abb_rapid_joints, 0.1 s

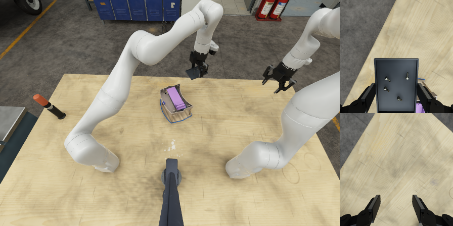R joints -5 18 25 100 -8 65 -21, 431 -493 241, 0 0 -100, -80 -60 0, 64. L joints 40 59 -10 29 9 92 15, 558 -124 211, 1 0 -100, -87 -50 -1, 78. Camera -92 3 810, 51 2 -86, 5 -100 0
T_ROB_R: MoveAbsJ [-5.3,17.6,24.5,99.7,-7.9,64.6,-20.9], vmax, fine, tool0;
T_ROB_R: g_MoveTo 64.4;
T_ROB_L: MoveAbsJ [40.3,58.8,-10.0,29.2,9.2,92.1,15.2], vmax, fine, tool0;
T_ROB_L: g_MoveTo 77.6;

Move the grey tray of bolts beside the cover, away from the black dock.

T_ROB_R: MoveAbsJ [-5.2,17.5,24.5,99.8,-7.9,64.5,-20.9], vmax, fine, tool0;
T_ROB_L: MoveAbsJ [44.9,62.3,-10.1,23.9,9.6,93.8,15.4], vmax, fine, tool0;
T_ROB_L: g_MoveTo 65.2;
